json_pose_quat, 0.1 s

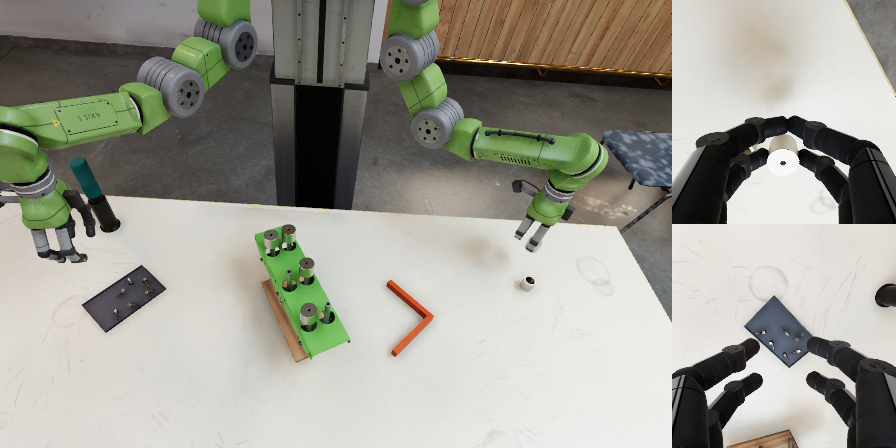R 495 -436 953, 0 0 -100, -99 -15 0, 42, tips 18 -29 146, 18 29 147, -18 29 147, -18 -29 147. L 325 535 853, 0 1 -100, -76 65 1, 0, tips 18 9 142, 18 -3 140, -18 -20 146, -18 20 146. Base. Camera 970 25 1591, -66 4 -75, -2 100 7
{"right": {"position": [0.495, -0.436, 0.953], "rotation": [0.002, 0.757, -0.653, -0.001], "gripper": 0.042, "thumb": [0.018, -0.029, 0.146], "index": [0.018, 0.029, 0.147], "middle": [-0.018, 0.029, 0.147], "ring": [-0.018, -0.029, 0.147]}, "left": {"position": [0.325, 0.535, 0.853], "rotation": [0.004, -0.421, 0.907, 0.005], "gripper": 0.000, "thumb": [0.018, 0.009, 0.142], "index": [0.018, -0.003, 0.140], "middle": [-0.018, -0.020, 0.146], "ring": [-0.018, 0.020, 0.146]}, "base": [0.000, 0.000, 0.000]}

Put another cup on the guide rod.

{"right": {"index": [0.018, 0.028, 0.146]}, "left": {"position": [0.349, 0.488, 0.868], "rotation": [0.002, -0.377, 0.926, 0.001], "thumb": [0.018, 0.005, 0.140], "index": [0.018, 0.002, 0.137], "middle": [-0.018, 0.005, 0.136], "ring": [-0.018, -0.005, 0.135]}}
